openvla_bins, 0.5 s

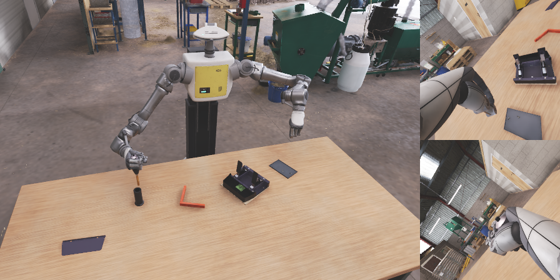R -285 99 1275, 98 14 -17, -21 54 -82, 0, tips 22 62 116, 21 39 76, 6 38 75, -10 34 69. L 457 -19 1550, -4 81 58, 16 -57 80, 0, tips 19 -46 122, 20 -56 123, 7 -48 70, -11 -45 63. Base. Camera 1892, 4 -81 -58

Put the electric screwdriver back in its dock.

121 142 133 128 131 130 0 128 128 128 128 128 128 128 128 128 128 128 128 128 128 128 128 128 128 1 128 128 128 128 128 128 128 128 128 128 128 128 128 128 128
